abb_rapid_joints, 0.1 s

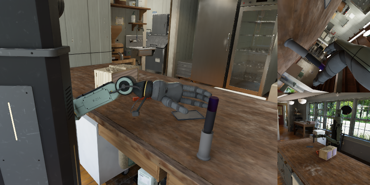R joints 96 -9 127 -12 -35 -81, -45 -528 180, -76 -64 -7, 65 -76 -8, 115, tips 19 -13 147, 27 125 149, 5 125 150, -16 126 145. Torso joints 548. Base. Camera -622 -312 425, 95 -3 -32, -3 -100 2
MoveAbsJ [96.0,-8.9,127.3,-11.6,-34.7,-80.5], vmax, fine, tool0;
g_MoveTo 115.2;
Set_thumb [19.3,-12.9,147.4];
Set_index [27.3,125.4,148.8];
Set_middle [4.8,125.3,149.9];
Set_ring [-15.9,126.0,145.2];
Set_torso [548.4];
Set_base [0.0,0.0,0.0];

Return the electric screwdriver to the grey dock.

MoveAbsJ [95.6,-8.9,127.4,-12.5,-34.9,-79.8], vmax, fine, tool0;
Set_thumb [19.3,-13.2,147.8];
Set_index [27.4,125.2,149.3];
Set_middle [4.7,125.5,149.9];
Set_ring [-15.8,125.9,145.6];
